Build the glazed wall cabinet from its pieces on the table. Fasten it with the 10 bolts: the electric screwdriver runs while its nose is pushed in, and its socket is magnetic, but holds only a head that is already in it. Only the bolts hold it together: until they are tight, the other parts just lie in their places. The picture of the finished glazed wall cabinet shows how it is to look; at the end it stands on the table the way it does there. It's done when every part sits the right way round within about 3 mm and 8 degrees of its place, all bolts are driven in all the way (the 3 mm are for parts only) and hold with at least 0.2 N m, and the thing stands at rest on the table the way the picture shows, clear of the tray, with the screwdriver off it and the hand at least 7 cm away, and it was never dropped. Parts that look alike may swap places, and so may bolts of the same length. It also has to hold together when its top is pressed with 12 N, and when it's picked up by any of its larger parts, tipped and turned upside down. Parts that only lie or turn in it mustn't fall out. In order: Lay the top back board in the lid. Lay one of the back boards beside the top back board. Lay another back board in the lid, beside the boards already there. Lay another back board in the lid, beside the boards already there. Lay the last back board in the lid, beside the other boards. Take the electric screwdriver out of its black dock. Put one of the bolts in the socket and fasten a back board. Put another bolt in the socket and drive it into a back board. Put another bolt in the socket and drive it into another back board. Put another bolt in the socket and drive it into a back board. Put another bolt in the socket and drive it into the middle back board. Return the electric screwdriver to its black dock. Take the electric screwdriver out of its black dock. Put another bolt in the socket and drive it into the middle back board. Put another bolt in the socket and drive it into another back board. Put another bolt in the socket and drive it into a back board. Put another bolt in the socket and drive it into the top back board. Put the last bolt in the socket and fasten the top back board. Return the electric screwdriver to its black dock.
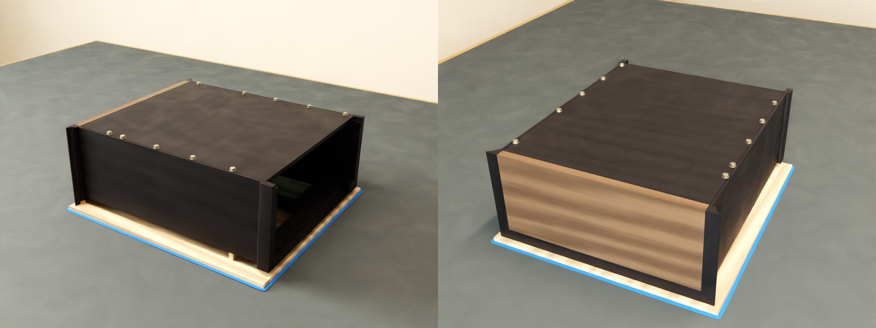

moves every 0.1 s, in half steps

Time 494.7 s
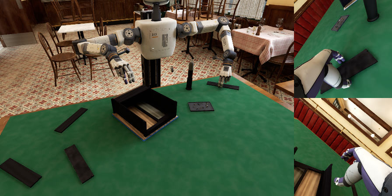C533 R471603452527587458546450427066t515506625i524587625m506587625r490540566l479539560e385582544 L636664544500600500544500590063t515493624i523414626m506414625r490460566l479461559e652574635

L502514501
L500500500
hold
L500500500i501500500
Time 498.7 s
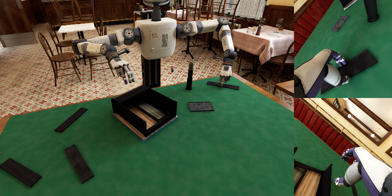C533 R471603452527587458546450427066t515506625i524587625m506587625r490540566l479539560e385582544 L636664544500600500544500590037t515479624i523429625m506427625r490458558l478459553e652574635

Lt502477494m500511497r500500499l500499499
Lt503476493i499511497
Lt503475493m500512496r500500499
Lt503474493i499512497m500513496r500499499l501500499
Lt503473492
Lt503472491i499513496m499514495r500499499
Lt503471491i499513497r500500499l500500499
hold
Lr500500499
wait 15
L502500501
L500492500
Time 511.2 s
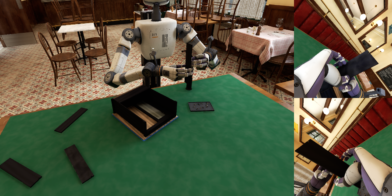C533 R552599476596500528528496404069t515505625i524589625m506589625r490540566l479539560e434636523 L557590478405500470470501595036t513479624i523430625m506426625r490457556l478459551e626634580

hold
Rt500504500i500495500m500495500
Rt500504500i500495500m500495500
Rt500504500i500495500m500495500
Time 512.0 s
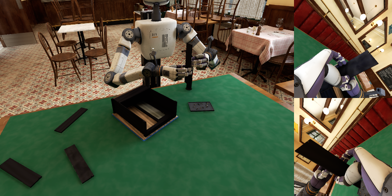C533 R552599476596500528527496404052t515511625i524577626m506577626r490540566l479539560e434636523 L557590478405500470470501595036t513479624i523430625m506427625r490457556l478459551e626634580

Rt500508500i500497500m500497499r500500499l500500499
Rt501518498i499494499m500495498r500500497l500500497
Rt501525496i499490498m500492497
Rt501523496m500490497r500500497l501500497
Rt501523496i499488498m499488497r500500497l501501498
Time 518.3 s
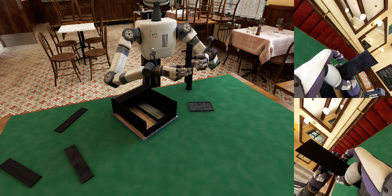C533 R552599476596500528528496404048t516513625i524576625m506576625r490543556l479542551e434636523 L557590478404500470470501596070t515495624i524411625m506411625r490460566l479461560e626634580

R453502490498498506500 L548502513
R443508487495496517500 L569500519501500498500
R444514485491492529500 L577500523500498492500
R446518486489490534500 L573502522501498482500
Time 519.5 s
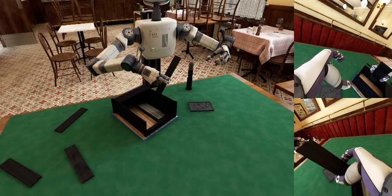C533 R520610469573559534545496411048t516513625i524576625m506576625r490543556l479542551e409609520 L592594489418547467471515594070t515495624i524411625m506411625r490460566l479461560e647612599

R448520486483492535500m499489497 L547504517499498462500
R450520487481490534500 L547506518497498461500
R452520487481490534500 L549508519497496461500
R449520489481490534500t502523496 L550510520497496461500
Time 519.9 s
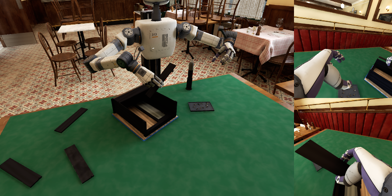C533 R509615466555578530552496415048t515513624i524576625m506576625r490543556l479542551e406604520 L602596492435567465474524594070t515495624i524411625m506411625r490460566l479461560e650606604

R449520491481492534500 L551510518495496461500
R450520491479490533500 L549508517495498461500
R450522491479490533500 L549506519495498463500
R452524494478490531500 L549506519495496463500
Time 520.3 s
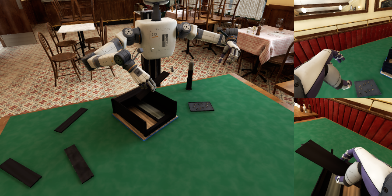C533 R498620463534592521558497419048t515513624i524576625m506576625r490543556l479542551e404600521 L613598496455581461480533592070t515495624i524411625m506411625r490460566l479461560e652600610

R452524494478492531500 L550510522493496462500
R450524491478490531500 L548510521491496462500
R451522489478490531500 L547512518491496462500
R452526492478490531500 L547512517491496462500
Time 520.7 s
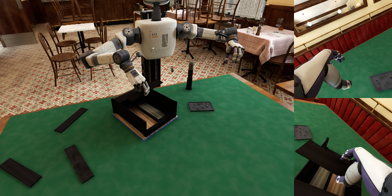C533 R487625461512599507564498423048t515513624i524576625m506576625r490543556l479542551e400597523 L624601500479587455487543589070t515495624i524411625m506411625r490460566l479461560e654593619

R459530496480492525500 L545512516492496464500
R473536498487496515500 L541510517493498469500
R490534499494498506500 L534508512493498475500
R498522499 L521504506496498484500
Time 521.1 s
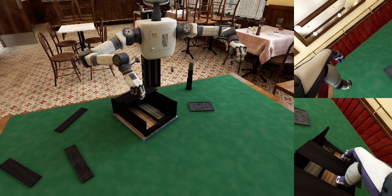C533 R481632460500600497567498426048t515513624i524576625m506576625r490543556l479542551e398597526 L633602502500587450496550587070t515495624i524411625m506411625r490460566l479461560e654585627

hold
hold
hold
hold
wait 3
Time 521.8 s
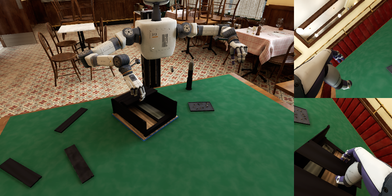C533 R481633460500600497567498426048t515513624i524576625m506576625r490543556l479542551e398597526 L634603503502587450497550587070t515495624i524411625m506411625r490460566l479461560e654584627

hold
hold
hold
hold
hold
hold
hold
hold
hold
hold
Rm500489497
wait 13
Ri499488498
hold
hold
hold
hold
hold
hold
hold
Rt502523496
hold
hold
hold
hold
hold
hold
hold
hold
hold
hold
hold
R501504498
R499508498502500501500
R499512498
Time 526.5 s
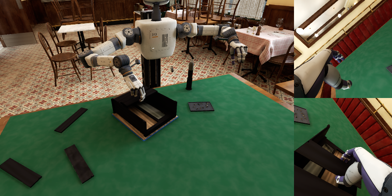C533 R481634460500600498567499426048t515513624i524576625m506576625r490543556l479542551e398597526 L634603503502587450497550587070t515495624i524411625m506411625r490460566l479461560e654584627

R498514499
R500514500501500498500
R498512499
R499512498
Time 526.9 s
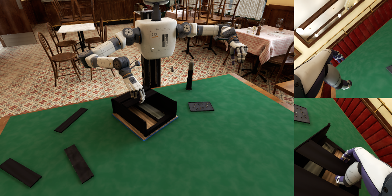C533 R481637460500600499567499426048t515513624i524576625m506576625r490543556l479542551e398598526 L634603503502587450497550587070t515495624i524411625m506411625r490460566l479461560e654584627

R501512498
R502510501
R500500500
hold
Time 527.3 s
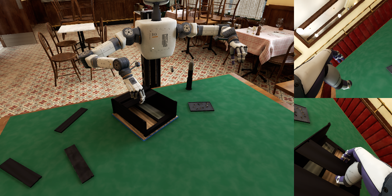C533 R481637459501600498567498426048t515513624i524576625m506576625r490543556l479542551e398598527 L634603503502587450497550587070t515495624i524411625m506411625r490460566l479461560e654584627

hold
hold
hold
hold
hold
hold
hold
hold
hold
hold
hold
hold
hold
Rm500490498
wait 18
R502500501
R501500502
R503500503
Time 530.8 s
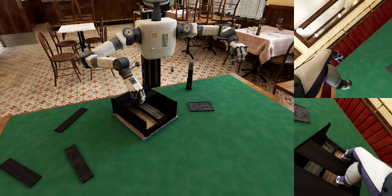C533 R481637460501600498567498426048t515513624i524576625m506576625r490543556l479542551e398598527 L634603503502587450497550587070t515495624i524411625m506411625r490460566l479461560e654584627

R503500503m500489497
R505500504
hold
R503500503
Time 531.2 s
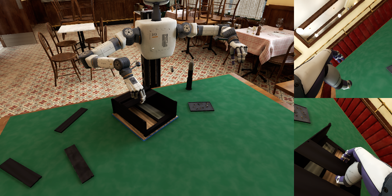C533 R481637460500600498567499426048t515513624i524576625m507576625r490543556l479542551e398599526 L634603502502587450497550587070t515495624i524411625m506411625r490460566l479461560e654584627

hold
hold
R500500500
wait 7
Rt503523496
hold
R502500501502498501500
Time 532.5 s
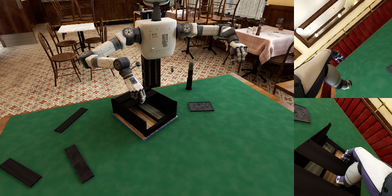C533 R481637460500600498567499426048t515513624i524576625m507576625r490543556l479542551e398599527 L634603503502587450497550587070t515495624i524411625m506411625r490460566l479461560e654584627

R502500501502498499500
R502502501
R502502501501500498500t501515499i499492499m500493499
Rt500504500i500498500m500498500
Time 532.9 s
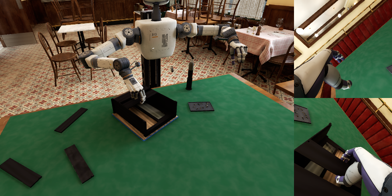C533 R481638460501600500567499426048t515513624i524576625m507576625r490543556l479542551e398599526 L634603502502587450497550587070t515495624i524411625m506411625r490460566l479461560e654584627

Rt500499500i500502500m500502500
Rt500497500i500504500m500504500
Rt500496500i500506500m500507500r500499501l500500501
Ri500506500r500498504l500498504
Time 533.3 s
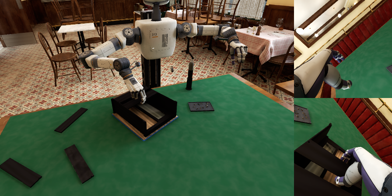C533 R482638460501600500567499426056t515510624i524580626m507580626r490543556l479542551e398599526 L634603503502587450497550587070t515495624i524411625m506411625r490460566l479461560e654584627

Rt500501500i500503500r500499503l500499503
Rt500502500m500501500r500499506l500498505
Rr500499505l500500503
Rr500500504l500500503
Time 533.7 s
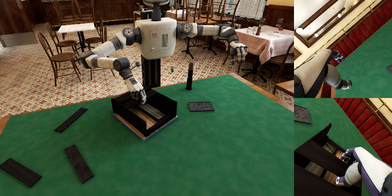C533 R482638460501600500567499426059t515510624i524583626m507583626r490541562l478540556e398599526 L634603503502587450497550587070t515495624i524411625m506411625r490460566l479461560e654584627

Rr500499503l501499503
hold
Rr500499502
Rl500500501
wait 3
R502500501504500501500
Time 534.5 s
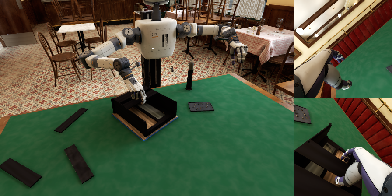C533 R482638460501600500567499426058t515510624i524583626m507583626r490540566l479539560e398599526 L634603503502587450497550587070t515495624i524411625m506411625r490460566l479461560e654584627

R507498504508500507500
R511494505512500510500
R511494504511502512500
R511494504511502512500
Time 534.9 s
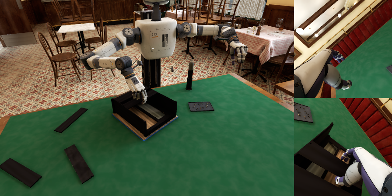C533 R483637461496600506567507426058t515510624i524583626m507583626r490540566l479539560e402600523 L634603503502587450497550587070t515495624i524411625m506411625r490460566l479461560e654584627

R508494507511500512500
R508494507512500510500
R506494506512500510500
R504496507510500509500
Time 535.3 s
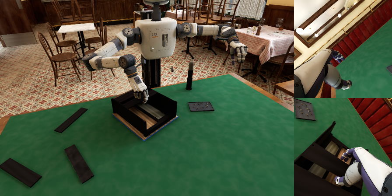C533 R485636463489598514566518427058t515510624i524583626m507583626r490540566l479539560e406600518 L634603503502587450497550587070t515495624i524411625m506411625r490460566l479461560e654584627

R497498510
R495500511
R493500510
R493500510
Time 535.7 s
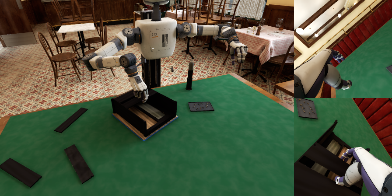C533 R484636464486598516565521427058t515510624i524583626m507583626r490540566l479539560e406600518 L634603503502587450497550587070t515495624i524411625m506411625r490460566l479461560e654584627

R493500510
R493500510
R491500510
R493500510
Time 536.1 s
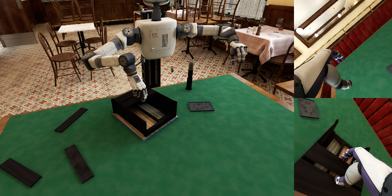C533 R482636467486598516565521427058t515510624i524583626m507583626r490540566l479539560e404599520 L634603503502587450497550587070t515495624i524411625m506411625r490460566l479461560e654584627

R493500510
R493500510
R493500510
R493500510
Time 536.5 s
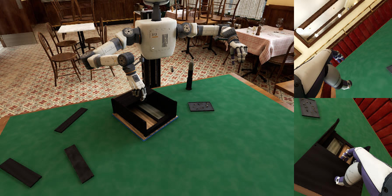C533 R481635469486598516565521427059t515510624i524583626m507584626r490540566l479539560e402598521 L634603503502587450497550587070t515495624i524411625m506411625r490460566l479461560e654584627

R495502511
R495502511
Rm500498499
R501500498i500497500m500496499
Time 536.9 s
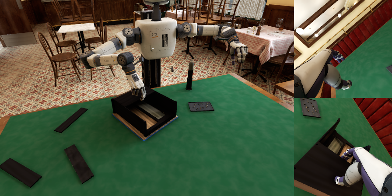C533 R480635470486598516565521427062t515510624i524586625m507587626r490540566l479539560e401598523 L634603502502587450497550587070t515495624i524411625m506411625r490460566l479461560e654584627

Ri500495500
Rm499495500
Ri500496500m499495500
hold
Ri500496500
hold
Rm500495499
hold
Ri500496500
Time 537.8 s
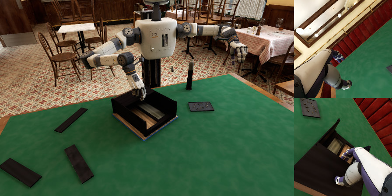C533 R480635469486598516565521427058t515510624i524583626m506583625r490540566l479539560e402598522 L634603502502587450497550587070t515495624i524411625m506411625r490460566l479461560e654584627

hold
hold
hold
Rm501495499
Ri500496499
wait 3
Rm499496500
Ri500496500
hold
Ri499496501
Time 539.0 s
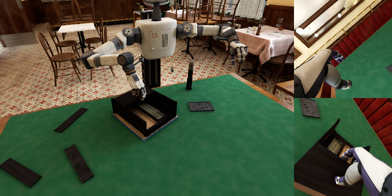C533 R480635469486598516565521427058t515510624i524583625m506583625r490540566l479539560e402598522 L634603502502587450497550587070t515495624i524411625m506411625r490460566l479461560e654584627

hold
hold
Ri500496500
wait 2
Rm500495500
hold
Rm500495499
hold
Ri500496499
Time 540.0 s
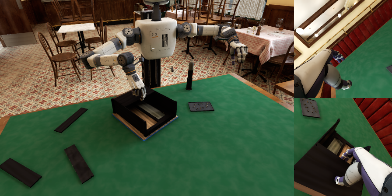C533 R481635469486598516565521427058t515510624i524583626m506583625r490540566l479539560e402598522 L634603502502587450497550587070t515495624i524411625m506411625r490460566l479461560e654584627

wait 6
Ri500497500
hold
hold
hold
Ri499497501
hold
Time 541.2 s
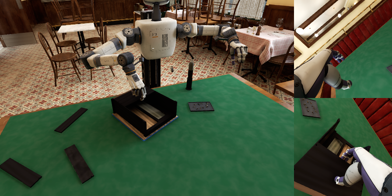C533 R481635469486598516565521427058t515510624i524583625m506583625r490540566l479539560e402598522 L634603502502587450497550587070t515495624i524411625m506411625r490460566l479461560e654584627

hold
hold
hold
Ri500497499
hold
hold
hold
hold
Ri501497500
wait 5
Ri499497500
hold
hold
hold
Ri500496500
Rm500496500
hold
hold
hold
hold
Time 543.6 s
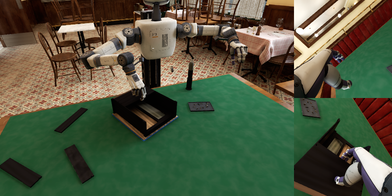C533 R481635469486598516565521427058t515510624i524583625m506583625r490540566l479539560e402598522 L634603502502587450497550587070t515495624i524411625m506411625r490460566l479461560e654584627

hold
Rm500495499
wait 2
R498498501
R503488497
R507472490m500496499
R509454490
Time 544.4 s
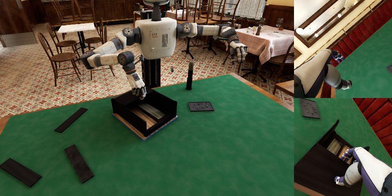C533 R481633469486598516565521427055t515510624i524580625m506580625r490540566l479539560e403598521 L634603503502587450497550587070t515495624i524411625m506411625r490460566l479461560e654584627

R508444494i500501500m500499500
R505448497i500503500m500503501
R501458498m500504501
R500476500i500502500
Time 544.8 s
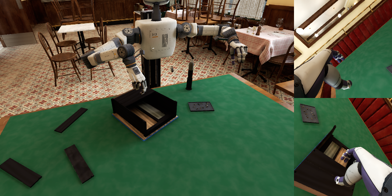C533 R482623468486598516565521427057t515510624i524582625m506582625r490540566l479539560e405596518 L634603503502587450497550587070t515495624i524411625m506411625r490460566l479461560e654584627

hold
hold
hold
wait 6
B500495500
